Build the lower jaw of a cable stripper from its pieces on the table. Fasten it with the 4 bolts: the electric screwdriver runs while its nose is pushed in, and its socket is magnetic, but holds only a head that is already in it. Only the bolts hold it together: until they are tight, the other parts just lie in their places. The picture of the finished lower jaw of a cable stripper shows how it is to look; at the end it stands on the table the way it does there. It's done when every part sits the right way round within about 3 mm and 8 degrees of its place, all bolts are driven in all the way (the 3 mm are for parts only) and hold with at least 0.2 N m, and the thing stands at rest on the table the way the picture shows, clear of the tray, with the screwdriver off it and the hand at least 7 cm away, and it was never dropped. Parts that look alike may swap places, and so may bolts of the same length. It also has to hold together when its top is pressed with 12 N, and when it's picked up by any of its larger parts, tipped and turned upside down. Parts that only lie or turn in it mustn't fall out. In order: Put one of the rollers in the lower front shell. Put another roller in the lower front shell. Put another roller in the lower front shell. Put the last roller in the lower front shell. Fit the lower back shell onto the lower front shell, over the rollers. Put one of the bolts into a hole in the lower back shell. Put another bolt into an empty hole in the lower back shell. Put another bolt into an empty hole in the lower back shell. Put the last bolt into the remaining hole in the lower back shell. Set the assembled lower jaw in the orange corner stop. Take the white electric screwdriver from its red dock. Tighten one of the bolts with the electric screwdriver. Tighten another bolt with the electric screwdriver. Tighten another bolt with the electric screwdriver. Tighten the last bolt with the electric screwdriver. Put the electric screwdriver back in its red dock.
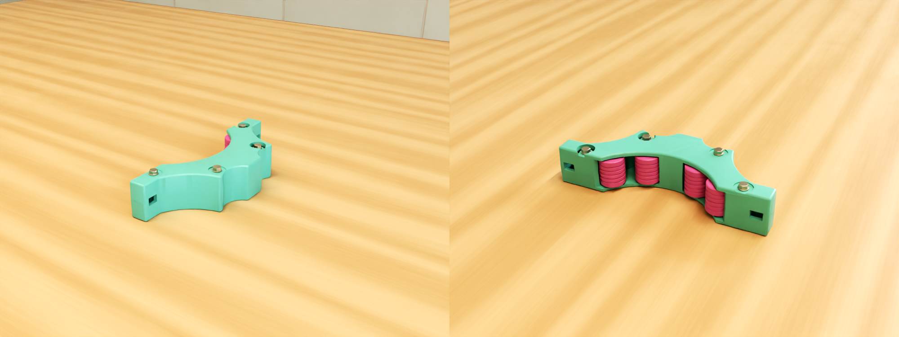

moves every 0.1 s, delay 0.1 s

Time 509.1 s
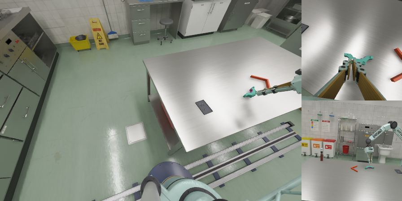C555 R704645370471590531579505560006e652498288 E538556

R456486493485502492500
R452490491483502491500
R449493492482502491500
R448495492482503491500
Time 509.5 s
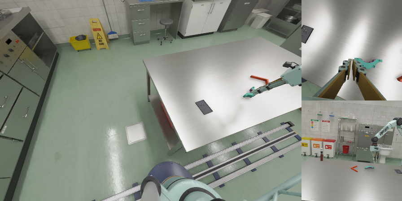C555 R687639367482597514583507556006e633483291 E538556

R448497492482503491500
R448499492482502492500
R448500492482502492500
R448500492482502492500
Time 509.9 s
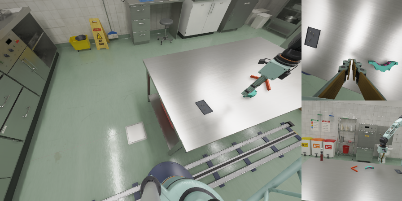C555 R667638364494600495586507551006e614476299 E538556

R448500493482503492500
R448500493482503492500
R448500493482503492500
R448501492483503492500
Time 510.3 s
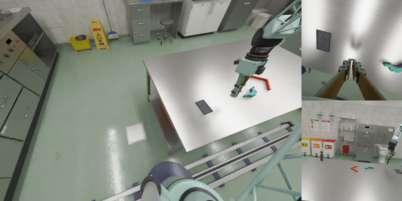C555 R642638360507595469589508544006e597476309 E538556

R448504491483503493500
R448505491482503493500
R449508493482503492500
R450511493482504492500
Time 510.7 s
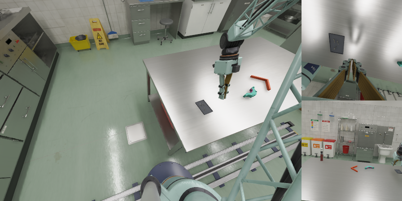C555 R620639356517584448592506539006e581482323 E538556

R455515493483504493500
R461520494485503494500
R472524495487503495500
R483526497489503496500
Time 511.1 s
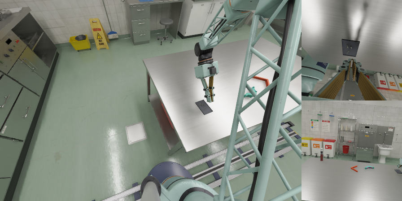C555 R601645353524568430594502534006e568496338 E538556

R493524498492503497500
R498518499495502498500
R500510499
hold
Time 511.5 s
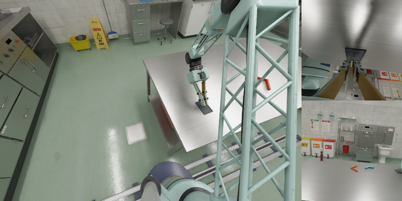C555 R597654352525558422595501531006e566511349 E538556

hold
hold
hold
hold
